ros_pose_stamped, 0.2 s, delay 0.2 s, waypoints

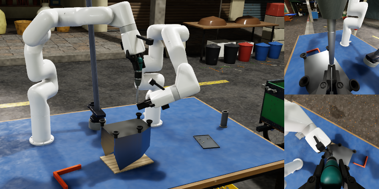R 391 61 478, 33 20 -92, 51 -86 -1, 34. L 400 86 278, -31 -87 -39, -94 34 0, 2. Camera 1766 -600 882, -84 42 -34, 43 90 5
right_pose: {position: {x: 0.3909, y: 0.0609, z: 0.4776}, orientation: {x: -0.947, y: -0.256, z: -0.188, w: 0.056}}
right_gripper: {position: 0.0343}
left_pose: {position: {x: 0.4002, y: 0.0858, z: 0.2778}, orientation: {x: 0.478, y: -0.682, z: 0.318, w: 0.454}}
left_gripper: {position: 0.0018}

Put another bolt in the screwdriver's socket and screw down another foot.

right_pose: {position: {x: 0.3914, y: 0.0610, z: 0.4792}, orientation: {x: -0.954, y: -0.228, z: -0.190, w: 0.051}}
right_gripper: {position: 0.0002}
left_pose: {position: {x: 0.4001, y: 0.0858, z: 0.2803}, orientation: {x: 0.491, y: -0.671, z: 0.329, w: 0.448}}
left_gripper: {position: 0.0000}
